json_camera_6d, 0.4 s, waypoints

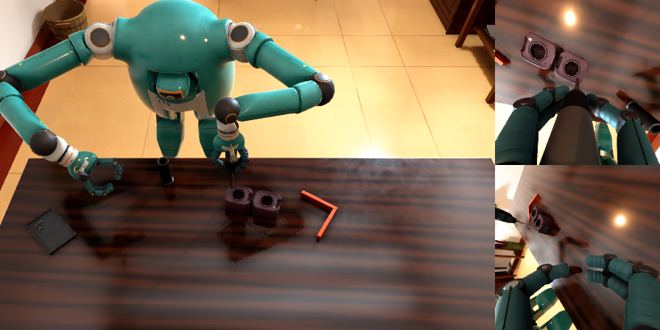R -401 58 1271, 70 51 51, -63 77 9, 20, tips 0 -19 129, 12 18 131, -12 18 131. L -52 4 1290, 1 63 77, -99 13 -10, 24, tips 0 20 145, 12 -20 146, -12 -22 146. Base. Camera 1935, 1 -64 -77
{"right": {"position": [-0.401, 0.058, 1.271], "rotation": [0.345, 0.383, -0.857, -0.630, 0.771, 0.091], "gripper": 0.020, "thumb": [0.000, -0.019, 0.129], "index": [0.012, 0.018, 0.131], "middle": [-0.012, 0.018, 0.131]}, "left": {"position": [-0.052, 0.004, 1.290], "rotation": [0.167, 0.762, -0.626, -0.986, 0.134, -0.100], "gripper": 0.024, "thumb": [0.000, 0.020, 0.145], "index": [0.012, -0.020, 0.146], "middle": [-0.012, -0.022, 0.146]}, "base": [0.000, 0.000, 0.000]}

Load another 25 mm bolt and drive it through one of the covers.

{"right": {"position": [-0.400, 0.059, 1.271], "rotation": [0.338, 0.386, -0.859, -0.635, 0.767, 0.095], "gripper": 0.020, "thumb": [0.000, -0.019, 0.129], "index": [0.012, 0.018, 0.131], "middle": [-0.012, 0.017, 0.131]}, "left": {"position": [-0.051, 0.014, 1.304], "rotation": [0.166, 0.767, -0.620, -0.986, 0.135, -0.097], "gripper": 0.009, "thumb": [0.000, 0.002, 0.137], "index": [0.012, -0.005, 0.141], "middle": [-0.012, -0.007, 0.141]}, "base": [-0.001, 0.001, 0.000]}
